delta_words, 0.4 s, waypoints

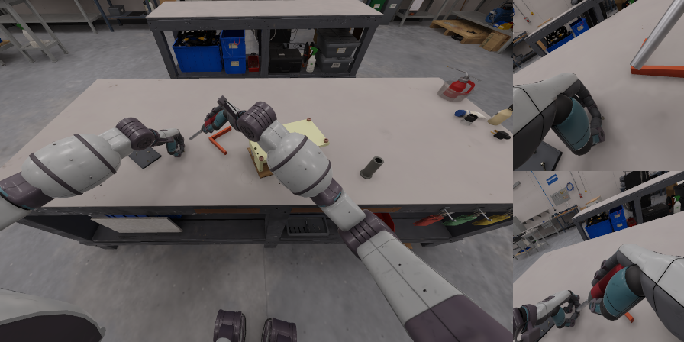R -176 417 514, -80 60 7, 10 2 100, 24, tips 22 35 153, 33 79 155, 10 79 154. L -354 601 547, 11 99 1, 1 1 -100, 0, tips 24 -49 132, 28 -66 135, 9 -54 88. Base. Head 8 54. Camera 599, 0 81 59, 100 0 0

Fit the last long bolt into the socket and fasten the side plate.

R up 1 tipaway 0 close 15t504527491i498483494m500490496 L left 1 up 11 away 1 cw 1 tipright 1t500498499i500503499m500499496 B500500500 E499500
